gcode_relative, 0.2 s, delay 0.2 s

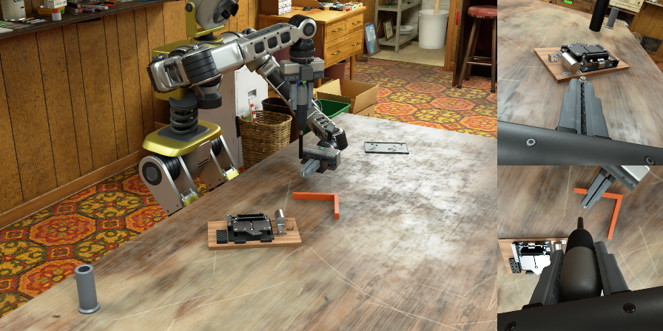R 451 -141 304, 0 0 -100, 67 74 0, 32. L 452 -113 91, 1 -99 -16, -100 -1 0, 2. Base. Camera 1278 -1694 853, -50 78 -38, 84 53 -2

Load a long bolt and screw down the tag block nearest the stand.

T1 G91 G1 X0.0 Y0.0 Z0.0 A0.0 B0.0 C0.0 S0.0
T2 G91 G1 X-0.2 Y-1.4 Z-0.1 A0.0 B0.0 C0.0 S0.0
